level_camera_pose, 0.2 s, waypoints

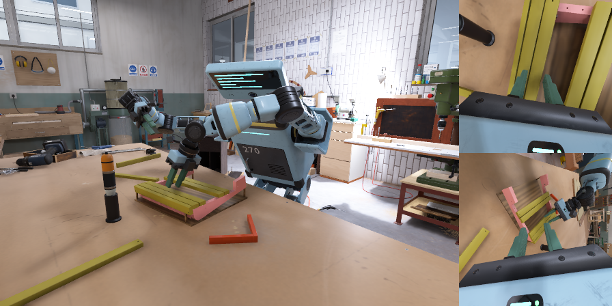R -340 143 1140, 63 59 -51, 32 -79 -52, 34. L -198 305 875, -42 91 4, 61 25 75, 33. Base. Camera 1153, 0 22 98, 100 0 0
R415536535563559449532421448034 L451576469458591504561525575033 B500500500

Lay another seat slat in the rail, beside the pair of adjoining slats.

R407539538555568452522433430042 L467565463458591504561525575033
